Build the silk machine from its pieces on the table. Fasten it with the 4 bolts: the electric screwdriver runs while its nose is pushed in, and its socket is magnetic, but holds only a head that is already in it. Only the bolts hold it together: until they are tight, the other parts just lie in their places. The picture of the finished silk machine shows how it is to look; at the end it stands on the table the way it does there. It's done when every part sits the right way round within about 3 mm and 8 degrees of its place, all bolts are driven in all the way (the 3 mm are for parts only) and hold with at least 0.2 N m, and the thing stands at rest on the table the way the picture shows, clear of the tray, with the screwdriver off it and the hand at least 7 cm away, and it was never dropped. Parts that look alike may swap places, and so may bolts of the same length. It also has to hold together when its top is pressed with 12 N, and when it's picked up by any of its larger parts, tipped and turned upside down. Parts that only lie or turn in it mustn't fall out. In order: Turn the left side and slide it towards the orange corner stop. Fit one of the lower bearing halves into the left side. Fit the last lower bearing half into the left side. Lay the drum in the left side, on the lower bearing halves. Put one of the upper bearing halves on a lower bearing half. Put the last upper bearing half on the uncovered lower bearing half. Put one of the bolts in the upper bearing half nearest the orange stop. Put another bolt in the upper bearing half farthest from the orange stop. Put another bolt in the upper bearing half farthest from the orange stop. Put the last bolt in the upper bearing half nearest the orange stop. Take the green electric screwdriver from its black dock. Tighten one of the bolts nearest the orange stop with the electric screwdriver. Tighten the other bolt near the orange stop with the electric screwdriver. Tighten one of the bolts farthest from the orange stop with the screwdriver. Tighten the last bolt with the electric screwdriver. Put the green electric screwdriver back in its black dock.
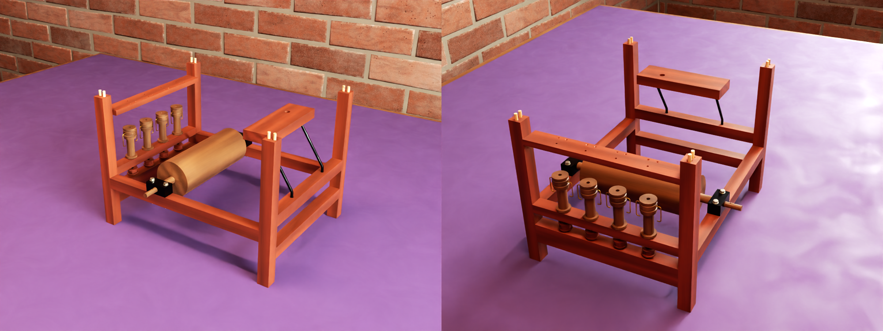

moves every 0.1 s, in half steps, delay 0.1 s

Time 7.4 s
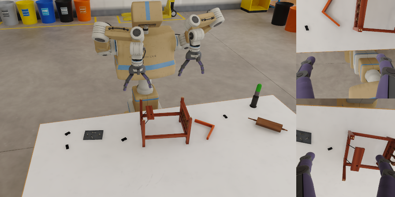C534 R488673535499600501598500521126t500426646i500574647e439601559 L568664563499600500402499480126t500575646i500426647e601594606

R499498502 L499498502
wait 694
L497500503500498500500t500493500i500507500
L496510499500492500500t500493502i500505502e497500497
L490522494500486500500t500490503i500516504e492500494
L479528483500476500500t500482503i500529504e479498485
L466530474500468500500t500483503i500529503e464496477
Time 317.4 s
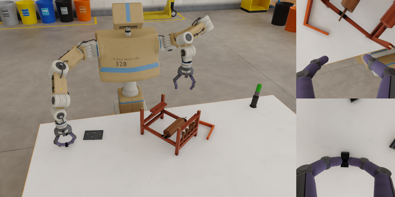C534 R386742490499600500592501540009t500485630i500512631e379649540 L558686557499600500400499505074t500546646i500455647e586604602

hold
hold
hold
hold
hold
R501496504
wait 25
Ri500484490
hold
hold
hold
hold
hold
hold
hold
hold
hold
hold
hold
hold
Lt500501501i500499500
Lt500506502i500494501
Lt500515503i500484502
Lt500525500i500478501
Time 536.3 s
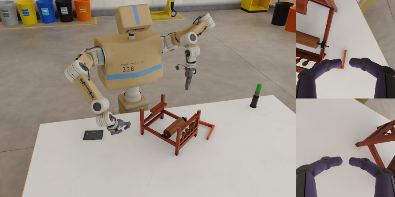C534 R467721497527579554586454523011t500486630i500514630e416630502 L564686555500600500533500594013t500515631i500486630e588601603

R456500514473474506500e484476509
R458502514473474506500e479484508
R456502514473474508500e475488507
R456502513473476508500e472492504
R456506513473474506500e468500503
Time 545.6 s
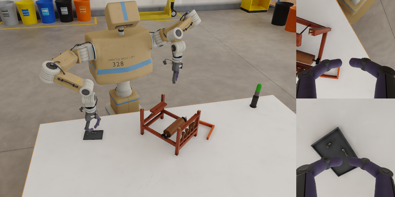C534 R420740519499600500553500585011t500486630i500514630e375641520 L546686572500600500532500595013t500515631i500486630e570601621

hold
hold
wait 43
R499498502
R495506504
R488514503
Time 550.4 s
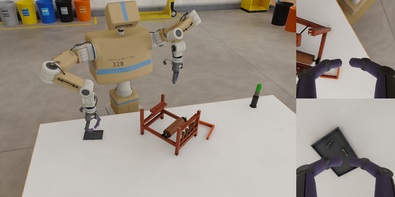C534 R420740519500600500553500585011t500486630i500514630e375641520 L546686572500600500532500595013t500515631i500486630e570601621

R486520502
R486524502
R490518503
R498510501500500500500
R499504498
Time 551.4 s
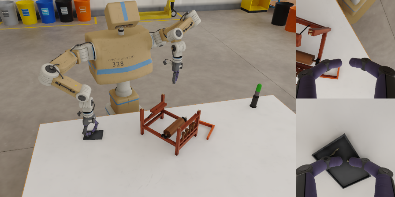C534 R416746517499600500553500585011t500486630i500514630e372645521 L546686572500600500532500595013t500515631i500486630e570601621

R494498493e494510502
R494498493
R493498491
R495494491
R498488499500496500500
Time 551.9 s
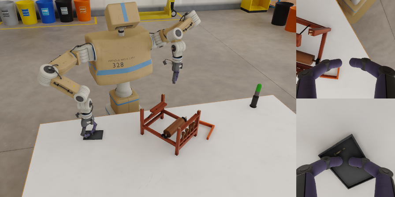C534 R414747515499600500553500585011t500486630i500514630e370646522 L546686572500600500532500595013t500515631i500486630e569602621

R501480502500492500500
R503484503500484500500
R504488505500474500500
R504492505500468500500
R504492505500466500500
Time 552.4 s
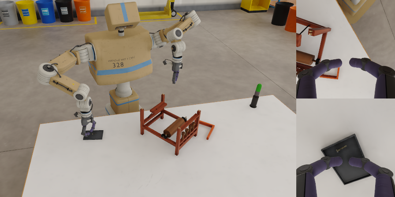C534 R414744515500600500539500592011t500486630i500514630e370644522 L546686572500600500532500595013t500515631i500486630e570602621

R501492504500466500500
R501492504500466500500
R503492503500466500500
R504492505500466500500
R504492505498466501500
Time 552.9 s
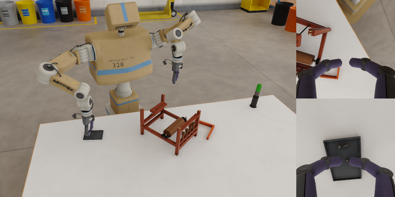C534 R415742515500600500508500600011t500486630i500514630e370643522 L546686572500600500532500595013t500515631i500486630e569602621

R504492505498464501500
R504492505500464500500
R503494503500466500500
R503494503500466500500
R504492505500466500500
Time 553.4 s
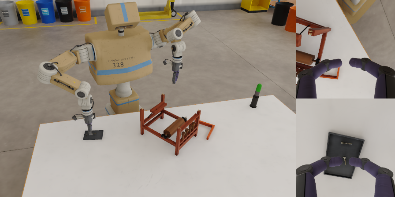C534 R416741516500600500475500597011t500486630i500514630e371642522 L546686572500600500532500595013t500515631i500486630e569602621

R502492506500468500500
R504492505500468500500e510490497
R504494505500474500500
R501498504500482500500
hold
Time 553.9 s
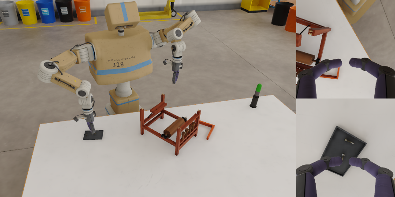C534 R417740517500600500449500586011t500486630i500514630e372640521 L546686572500600500532500595013t500515631i500486630e570601621

hold
R501496502500500500500
hold
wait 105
R505502503500496500500
R511510503500490500500
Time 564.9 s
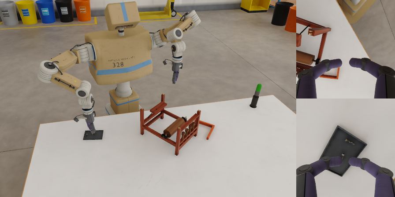C534 R417740517500600500447500584011t500486630i500514630e372641521 L546686572500600500532500595013t500515631i500486630e570601621

R515518502498486501500e517526493
R518526503498482501500 Le499502496
R514522504500486500500e517522493
R509512502 Le500496494
R499508504e502512499
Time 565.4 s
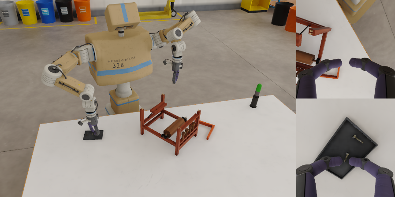C534 R420747517500600500437500577011t500486630i500514630e376645520 L546686572500600500532500595013t500515631i500486630e569602621

hold
hold
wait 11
R501498502
R501500502
R501500502
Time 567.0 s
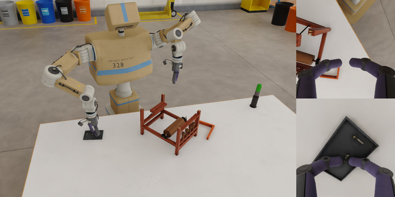C534 R420747517500600500437500577011t500486630i500514630e376646520 L546686572500600500532500595013t500515631i500486630e569602621

R501500502
R501500502
R501496502
Rt500500501i500500501
hold
R499498502
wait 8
Ri500501500
hold
hold
hold
R501500502
Rt500505500i500495500
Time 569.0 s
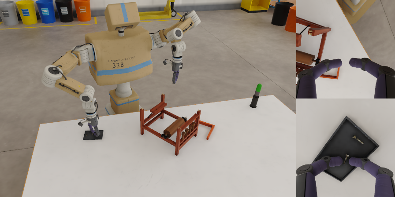C534 R420747517500600500437500577011t500486630i500514631e376647520 L546686572500600500532500595013t500515631i500486630e569602621

hold
hold
Rt500503500i500495500
Rt500503500i500495500
hold
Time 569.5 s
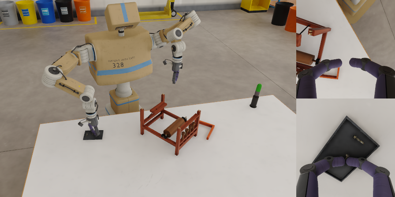C534 R421747517500600500437500577000t500492630i500508630e377647520 L546686572500600500532500595013t500515631i500486630e569602621

Rt500499500i500500501
Rt500500499i500498498
Rt500502498i500496497
R501496502
R501490502
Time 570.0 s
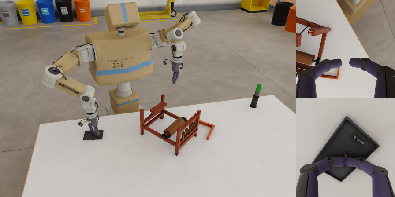C534 R420748517500600500437500577000t500492629i500506629e377647520 L546686572500600500532500595013t500515631i500486630e569602621

R501482502t500503499i500496498
R501478504i500495498
R501476504t500503498i500494497
R501474502t500504498i500493496
R501482502
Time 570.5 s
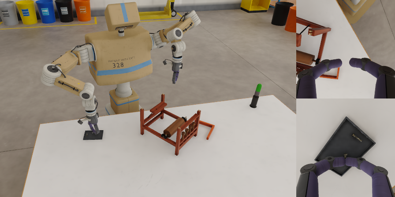C534 R421743517500600499437500577000t500492629i500506630e376645520 L546686572500600500532500595013t500515631i500486630e569602621

hold
hold
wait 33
R499496502500502500500
R501492502500508500500
R501490502500516500500
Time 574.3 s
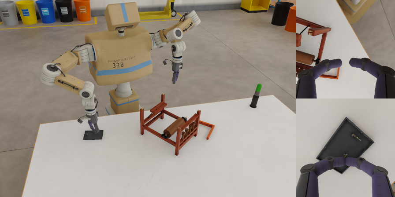C534 R421742517500600500437500578000t500493629i500506630e375644520 L546686572500600500532500595013t500515631i500486630e569602621

R501494502500526500500
R501496502498534501500
R500498500498536501500
R501498502500536500500
R501500502500536500500
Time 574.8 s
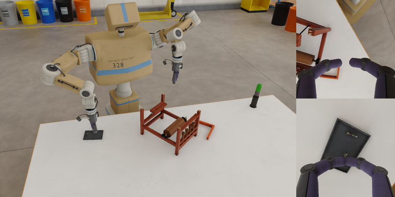C534 R421741517500600499459501591000t500493629i500506630e375644520 L546686572500600500532500595013t500515631i500486630e569602621

R499500502500536500500
R499498502500538500500
R501498502500538500500
R501500502500536500500e504498499
R501500502500536500500
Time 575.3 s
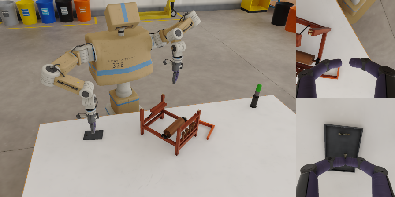C534 R421741517500600500493500600000t500493629i500506630e374645520 L546686572500600500532500595013t500515631i500486630e569602621

R501498502498536501500
R499498502500536500500
R499498502500538500500
R499498502500538500500
R501500504500536500500
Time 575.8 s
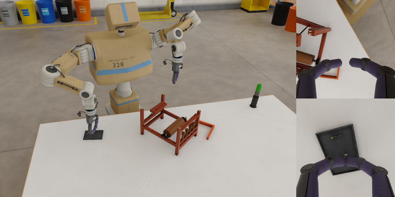C534 R420742517499600500527500596000t500493629i500506630e374646520 L546686572500600500532500595013t500515631i500486630e570602621

R501500502500536500500
R501500502500536500500
R501500502500536500500
R501498502498536501500
R501498502498538501500
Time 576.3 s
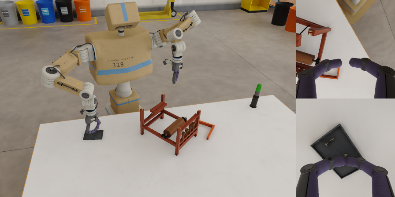C534 R420743517499600500559500581000t500493629i500506630e374647520 L546686572500600500532500595013t500515631i500486630e570602621

R501500502500538500500e504500499
R500500500500536500500
R500500500500536500500
R499500502500536500500
R499498502500536500500
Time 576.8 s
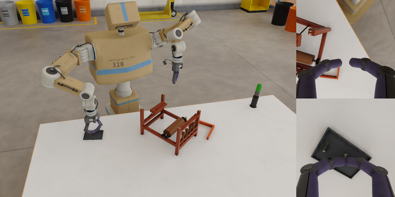C534 R420743517499600500583501555000t500493629i500506630e374648520 L546686572500600500532500595013t500515631i500486630e570601621

R501498502500536500500
R501498502500536500500
R501498502500538500500
R501498502498538501500
R501498502498536501500
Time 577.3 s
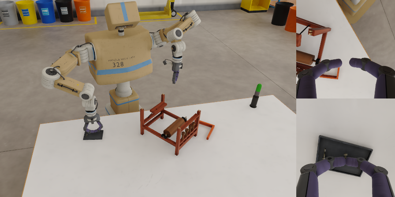C534 R420744517499600501597501523000t500493629i500506630e374649521 L546686572500600500532500595013t500515631i500486630e570601621

R501498504500536500500e502498499
R499500502500536500500 Le498506499
R501504502500534500500e501504498
R501506502500526500500
R501506502499514498500
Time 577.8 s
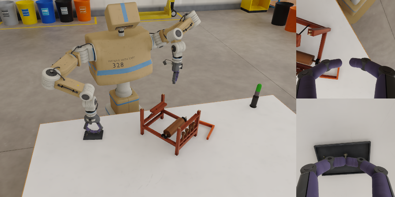C534 R420745517499600501599501489000t500493629i500506630e374651520 L546686572500600500532500595013t500515631i500486630e569602621

R499510504t500502499i500495498
Rt500501500i500499500
Rt500498500i500502500
Rt500496500i500504500
Rt500494500i500507500
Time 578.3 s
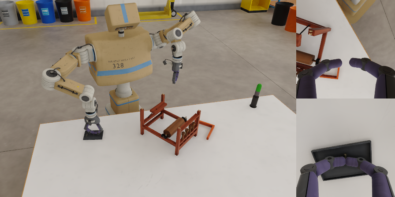C534 R420747517500600501599500483000t500492630i500506630e374652521 L546686572500600500532500595013t500515631i500486630e569602621

hold
hold
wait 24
R501498502
hold
R501500502
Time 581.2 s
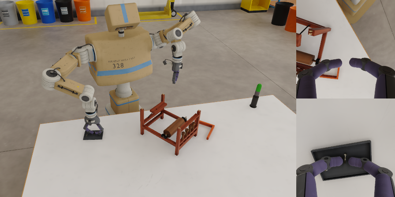C534 R420747517500600501599500483010t500486630i500513630e374652521 L546686572500600500532500595013t500515631i500486630e569602621

hold
R501500502
R501502502
hold
R501496502
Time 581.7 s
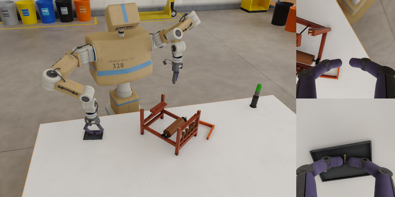C534 R420747517500600501599500483010t500486629i500513630e374652521 L546686572500600500532500595013t500515631i500486630e569602621

Ri500501501
hold
hold
hold
hold
hold
hold
hold
hold
hold
hold
hold
Ri500501500
hold
hold
hold
hold
hold
Ri500499500
hold
hold
hold
hold
hold
hold
Ri500501500
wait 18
R499498502
R499500502t500501500i500499500
Rt500505500i500495500
R501500502
hold
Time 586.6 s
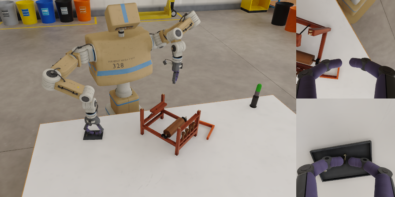C534 R420747517500600501599500483006t500489629i500511630e374652521 L546686572500600500532500595013t500515631i500486630e569602621

Rt500503501i500496501
Rt500503501i500496501
Ri500496501
Rt500499500i500499500
Rt500501499i500497498
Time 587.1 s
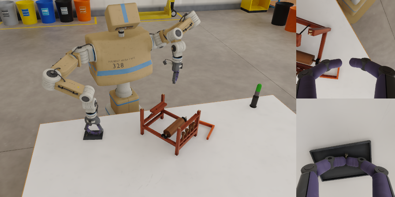C534 R421747517500600501599500483000t500493630i500507631e374652521 L546686572500600500532500595013t500515631i500486630e569602621

R499500502t500502498i500496497
R499494502i500496498
R499488504i500496498
R501482504t500503499i500495498
R501478502t500504498i500494497
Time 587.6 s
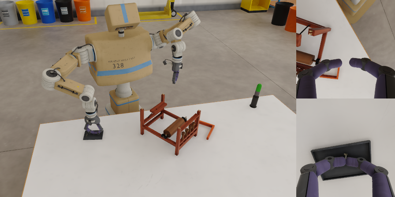C534 R420746517500600501599500483000t500493629i500506630e374652521 L546686572500600500532500595013t500515631i500486630e569602621

R500472500
R500478500t500505497i500492495
R501488502499500502500
hold
R501496502500500500500
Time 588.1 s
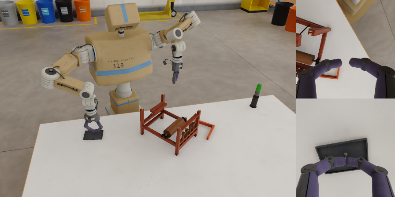C534 R420742517499600500599501483000t500493629i500506630e373649521 L546686572500600500532500595013t500515631i500486630e569602621

hold
hold
Rt500502499i500496498
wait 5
Ri500496498
Rt500503499
R499496502
R499480504499504496500i500495497
R499462504499510490500
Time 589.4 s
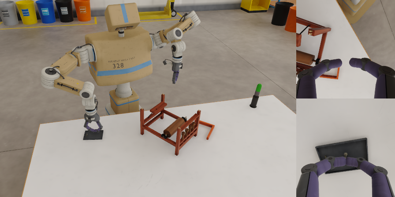C534 R420742517499600501599501483000t500494630i500506630e373649521 L546686572500600500532500595013t500515631i500486630e569602621

R505444503499518482500
R512430499498522478500
R522426496499524475500
R533426493501526473500
R541432491501526473500
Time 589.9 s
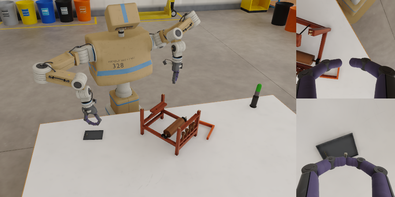C534 R423727516517599498593484467000t500494630i500506630e362644526 L546686572500600500532500595013t500515631i500486630e569602621

R545432489503526472500
R551436488504526472500e491484507
R557442488505524474500 Le499502496
R561446489506524471500e504492499
R564452490508524471500 Le496508501
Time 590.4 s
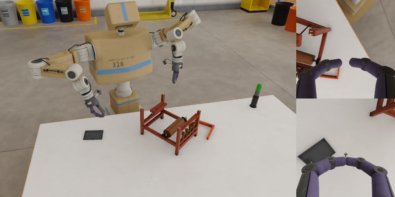C534 R437709513540592494575463446000t500494630i500506630e357641529 L546686572500600500532500595013t500515631i500486630e570602621

R567452485508524471500e509496495
R567464487508522471500
R570462484508520471500
R570468484510520470500
R573472486512520470500
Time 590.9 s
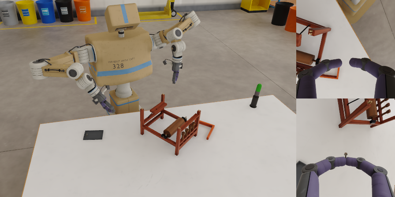C534 R455698509561579490551452428000t500494630i500505630e360641527 L546686572500600500532500595013t500515631i500486630e569603622

R573476488514520469500
R571482486514518469500
R570484484514516469500
R574488483514516469500e533528484
R576490483516516468500
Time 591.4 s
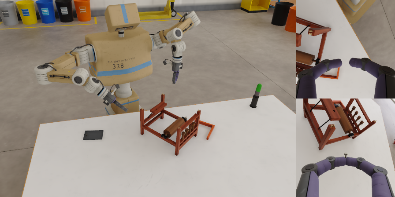C534 R476692504578561488524453415000t500494630i500505630e367646523 L546686572500600500532500595013t500515631i500486630e569603622

R574494483516514468500
R577498485516514468500
R576500483516512468500
R574506483518510468500
R573512486518510468500
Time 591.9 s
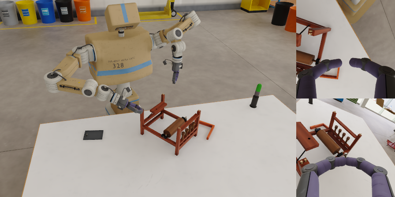C534 R497690499591539486500465406000t500494630i500505630e379656519 L546686572500600500532500595013t500515631i500486630e569602621

R573520486518510470500e563560503
R571530486520508469500
R567542487520506467500
R556556491520504467500
R540570495518504470500
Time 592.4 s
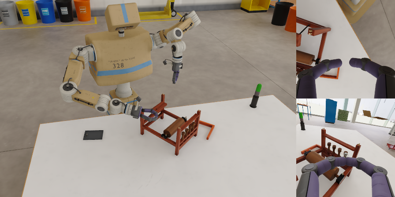C534 R518696494598515484486486402000t500494630i500505630e396673521 L546686572500600500532500595013t500515631i500486630e569602621

R521582500514504477500t500503498i500494497
R505586503507502488500i500493496
R499576504503502495500t500504498
R497556505t500505497i500492495
R497528505
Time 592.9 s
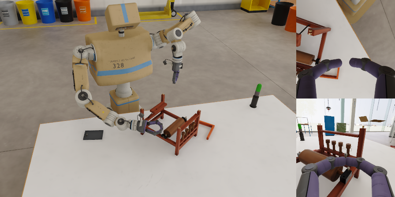C534 R523716493599500484484500401000t500494630i500505630e410691532 L546686572500600500532500595013t500515631i500486630e569602622

hold
hold
hold
hold
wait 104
R501502502499500498500
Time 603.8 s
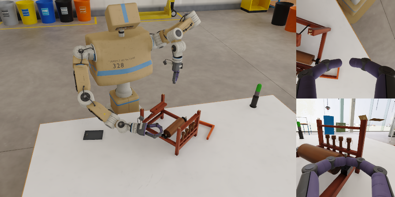C534 R523720493599500483483500401000t500494630i500505631e411693534 L546686572500600500532500595013t500515631i500486630e569602621

R502508501
R502510501
R501506502
R498502501
R497498503
